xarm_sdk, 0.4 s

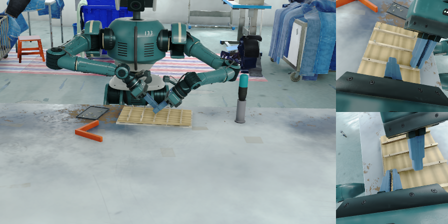R 384 95 41, 6 69 -72, 99 -10 -2, 6. L 451 101 40, -7 -73 -68, -99 10 -1, 0. Base. Camera 2244 73 705, -94 4 -35, 3 100 3
right.set_servo_cartesian([384.1, 95.0, 40.9, -178.4, -43.9, 83.1])
right.set_gripper_position(48)
left.set_servo_cartesian([451.4, 101.3, 40.0, -179.3, -47.0, -96.5])
left.set_gripper_position(0)
base.move(0.0, 0.0, 0.0)

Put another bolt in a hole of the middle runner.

right.set_servo_cartesian([383.9, 94.9, 36.9, -178.2, -43.8, 83.1])
right.set_gripper_position(2)
left.set_servo_cartesian([451.2, 101.6, 37.0, -179.6, -46.7, -96.3])
